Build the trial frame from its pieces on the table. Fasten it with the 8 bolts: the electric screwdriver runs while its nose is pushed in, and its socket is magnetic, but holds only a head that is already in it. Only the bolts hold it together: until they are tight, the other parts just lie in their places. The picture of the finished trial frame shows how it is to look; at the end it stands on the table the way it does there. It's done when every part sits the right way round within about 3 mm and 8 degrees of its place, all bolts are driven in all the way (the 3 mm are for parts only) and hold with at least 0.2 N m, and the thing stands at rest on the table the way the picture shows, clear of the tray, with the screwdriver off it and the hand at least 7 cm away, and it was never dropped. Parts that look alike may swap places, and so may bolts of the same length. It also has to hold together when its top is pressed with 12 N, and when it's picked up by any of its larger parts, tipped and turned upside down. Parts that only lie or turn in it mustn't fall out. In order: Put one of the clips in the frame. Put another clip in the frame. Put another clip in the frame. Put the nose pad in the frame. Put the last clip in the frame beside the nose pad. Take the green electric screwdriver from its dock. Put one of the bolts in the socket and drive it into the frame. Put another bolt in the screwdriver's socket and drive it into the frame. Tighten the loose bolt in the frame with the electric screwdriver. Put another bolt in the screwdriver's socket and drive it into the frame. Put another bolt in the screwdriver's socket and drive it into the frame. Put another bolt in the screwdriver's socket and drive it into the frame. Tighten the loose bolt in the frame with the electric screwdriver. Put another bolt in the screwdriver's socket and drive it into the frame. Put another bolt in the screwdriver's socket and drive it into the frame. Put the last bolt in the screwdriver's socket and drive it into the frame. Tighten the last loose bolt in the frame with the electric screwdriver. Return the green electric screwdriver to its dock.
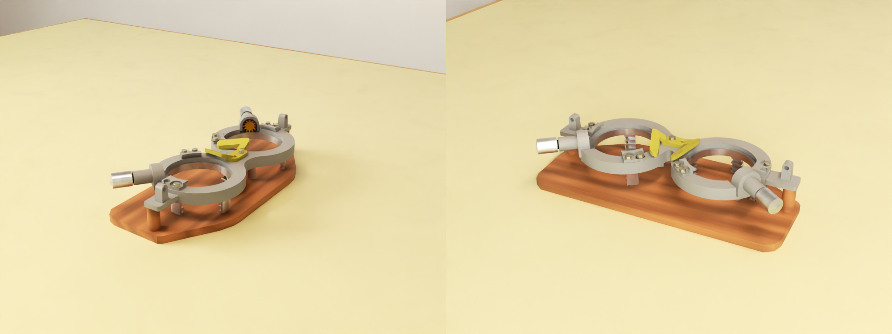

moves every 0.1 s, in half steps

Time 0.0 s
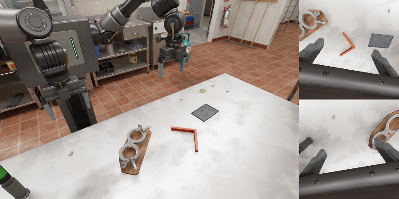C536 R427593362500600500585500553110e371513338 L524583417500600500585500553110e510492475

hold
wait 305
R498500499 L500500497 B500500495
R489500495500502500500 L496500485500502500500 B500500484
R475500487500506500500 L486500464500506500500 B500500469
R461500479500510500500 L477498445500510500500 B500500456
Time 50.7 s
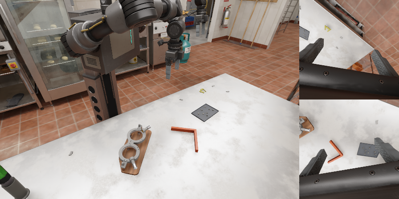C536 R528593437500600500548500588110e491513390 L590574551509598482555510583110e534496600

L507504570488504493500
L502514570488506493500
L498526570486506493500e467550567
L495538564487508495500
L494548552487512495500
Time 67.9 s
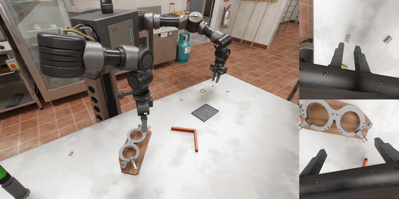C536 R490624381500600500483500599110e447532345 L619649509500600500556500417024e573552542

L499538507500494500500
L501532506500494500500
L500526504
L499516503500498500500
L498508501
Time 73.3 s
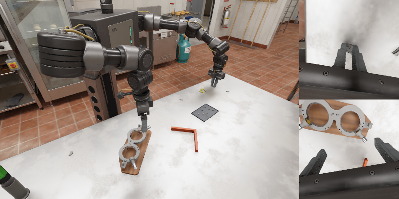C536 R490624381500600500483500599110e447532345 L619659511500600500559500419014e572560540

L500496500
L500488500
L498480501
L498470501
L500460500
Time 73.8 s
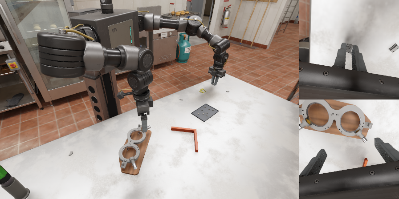C536 R490624381500600500483500599110e447532345 L619654511500600500559500419014e573557542

L502454499
L503456501
L500466500
L500476500
L498486501
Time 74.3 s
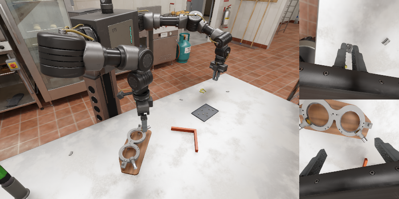C536 R490624381500600500483500599110e447532345 L619645511500600500559500419014e573550544

hold
L499498498
hold
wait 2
R497500499 L501500497 B500500497
R492500497500502500500 L501500488500502500500 B500500489
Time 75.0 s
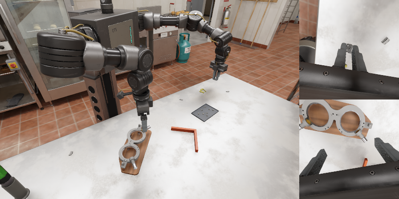C536 R490624381500600500483500599110e446533345 L619644510500600500559500419014e573550543

R480500490500504500500 L500498469500504500500 B500500477
R467500483500508500500 L499498449500508500500 B500500466
R459502481500510500500 L496498437502510499500 B500500456
R459502484500510500500 L495498438502508499500 B500500448
R461500489500508500500 L494498443500508500500 B500500439
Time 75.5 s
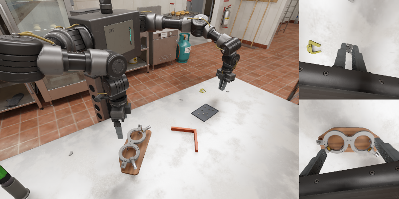C536 R465624371500600500504500600110e416534343 L617644471500600500541500409014e575552510

R464498493500506500500 L492498452500508500500 B500500434
R469498495500506500500 L490498460499506498500 B500500429
R475500498500506500500 L488500466499504498500 B500500425
R479500501500504500500 L488500473500504500500 B500500422
R484500502500504500500 L491500480500504500500e483498478 B500500422
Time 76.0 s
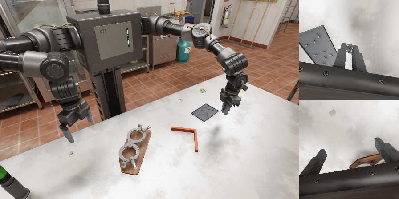C536 R421624368500600500536500593110e365535355 L598644411499600500509500400014e564554461

B500500424
R502498501500500500500 L500500503 B500500426
R507498500500498500500 L507500512 B500500432
R515498497500496500500 L515498518500496500500 B500500438
R522500496500496500500 L522500523500494500500 B500500445
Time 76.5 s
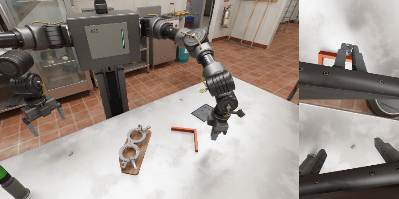C536 R386624375501600500560500580110e330535378 L569644371500600500483500402014e551553427

R528500493500494500500 L529500529500494500500 B500500454
R531498489500492500500 L532500533500494500500 B500500462
R535498487500492500500 L537500538500492500500 B500500473
R539500486500492500500 L543500540500492500500 B500500484
R541500484499490502500 L546500545500490500500
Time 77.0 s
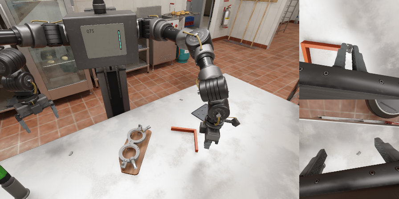C536 R378624379501600500565499576110e323534386 L560644362500600500476500403014e553550419

R541498484499492502500 L543500543499490502500
R531498489500494500500 L533500534499494502500
R516500495 L519500519500496500500
R505500497e509492499 L504498508
hold
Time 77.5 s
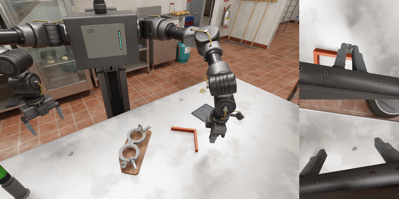C536 R386624376500600500561500579110e330533383 L568644370500600500482500402014e561549426

R500500500500498500500
hold
R500500500
hold
hold
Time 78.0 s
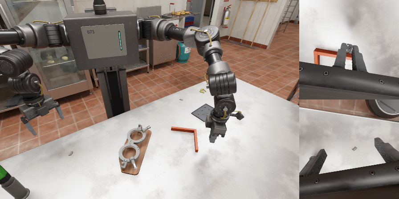C536 R386624376500600500560500580110e330532383 L569644370500600500482500402014e561550426

hold
hold
hold
hold
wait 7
L492498499500506500500
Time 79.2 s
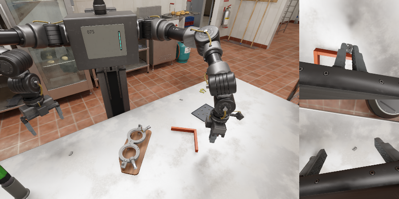C536 R386624376500600500560500580110e330532383 L568644370500600500482500402014e561550426

L482498496500516500500
L466496494500532500500
L451496491500546500500
L432494489500562500500
L418492487500578500500
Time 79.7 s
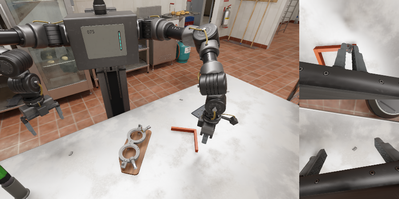C536 R386624376500600500560500580110e330532383 L560644368500600500455500411014e558547424

L411490482500586500500e466486475
L408492479500588500500
L406494479500590500500
L410494480500590500500e449492469
L407492481500590500500
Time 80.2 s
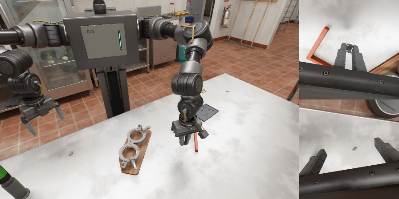C536 R386624376500600500560500580110e330532383 L533641363500600500402500481014e547543416

L407492481500590500500
L405490481500590500500e438492472
L405490481500590500500
L407490481502590501500
L405490481501592503500e426496475
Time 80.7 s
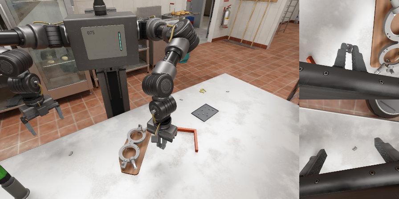C536 R386624375500600500560500580110e330533383 L507639357500600500421500561014e529540408

L406490479499590502500
L410490478498588499500e422504482
L410492478500588500500
L412492479500586500500e416512488
L422500482498574499500e425522493
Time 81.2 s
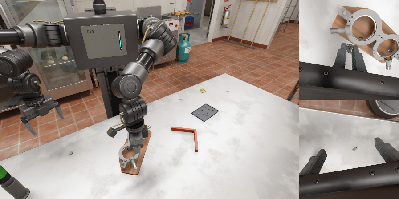C536 R386624376500600500560500580110e330532383 L483636351500600501493499600014e507541404

L437512486500558500500
L459518491500542500500
R502498501 L475518494499526502500
L488518498499512502500
L496514499
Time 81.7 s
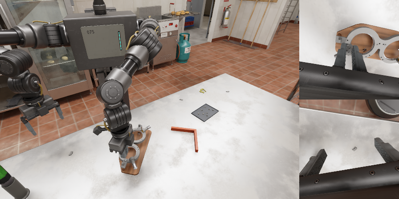C536 R386624376500600500560500580110e330533383 L472640349500600501527499596014e495546403

hold
L502502501500500500500
hold
hold
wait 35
L500504500
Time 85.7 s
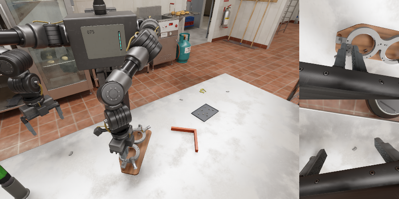C536 R386624376500600500560500580110e330533383 L472642349500600500527500596014e495547403

L501508503501498498500
L501512503501496498500
L502516501500496500500
L501520498500496500500
L501518498
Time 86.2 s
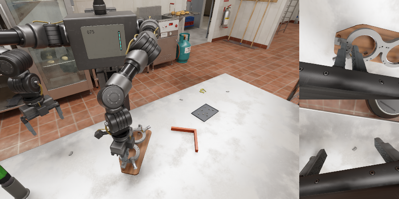C536 R386624376500600500560500580110e330533383 L472645349500600501524499597014e494550403

L500514500
L500510500
L500508500
hold
hold
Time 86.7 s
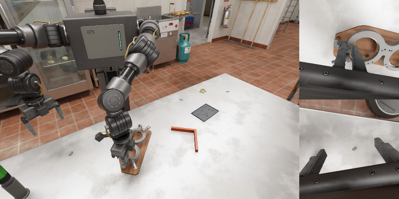C536 R386624376500600500560500580110e330533383 L472648349500600501524499597014e493552403

L500500500
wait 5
L500500500
hold
L501502498
L501504498
L500504500
hold
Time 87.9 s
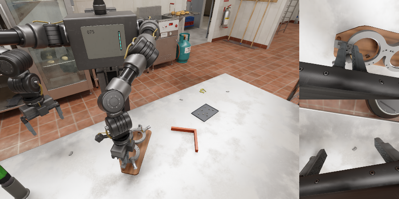C536 R386624376500600500560500580110e330533383 L472649349500600501524499597014e492553403

hold
hold
hold
hold
L500502500500500500511
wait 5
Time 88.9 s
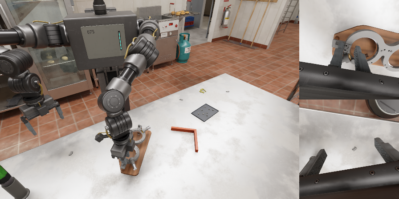C536 R386624376500600500560500580110e330533383 L472649349500600501524499597024e492553403

L501500498
hold
L501496498
L500492500
L500486500
L501480503
L501474504
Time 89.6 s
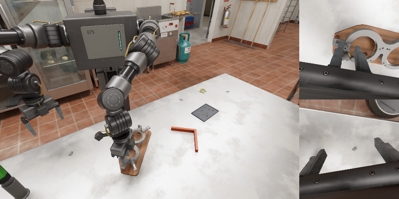C536 R386624376500600500560500580110e330533383 L472646349500600501524499597025e494551403

L501470503
L499470502
L500476500
L499486502
hold
